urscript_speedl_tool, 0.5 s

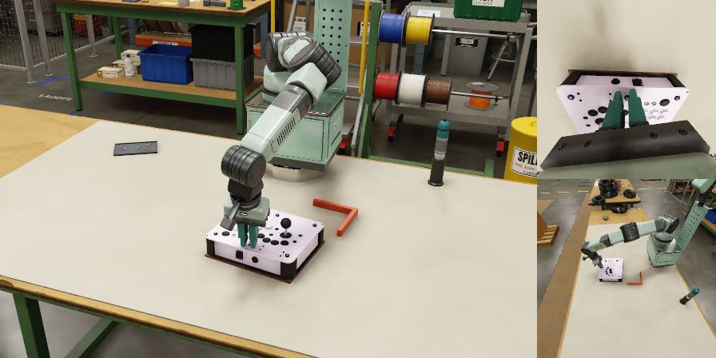R -43 751 1173, 3 97 23, -97 -2 24, 13. Camera 829, 0 45 89, 100 0 0

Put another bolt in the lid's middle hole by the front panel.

speedl(in_tool([-0.063, 0.075, -0.040, -0.01, 0.02, -0.25]), a=5)
rq_move(220)
